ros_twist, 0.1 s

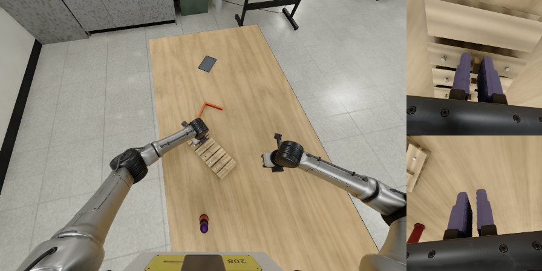R 340 -298 948, 0 0 -100, 0 -100 0, 10. L 501 23 817, 2 1 -100, 68 -74 0, 14. Base. Head 0 69. Camera 216 0 1612, 37 0 -93, 0 -100 0

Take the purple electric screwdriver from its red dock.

right_twist: {linear: {x: 0.000, y: 0.000, z: 0.000}, angular: {x: 0.00, y: 0.00, z: 0.00}}
right_gripper: {position: 0.010}
left_twist: {linear: {x: -0.065, y: 0.106, z: 0.109}, angular: {x: 0.00, y: 0.00, z: 0.00}}
left_gripper: {position: 0.034}
cmd_vel: {linear: {x: 0.000, y: 0.000}, angular: {z: 0.00}}
head: {pan: 0.00, tilt: 0.00}
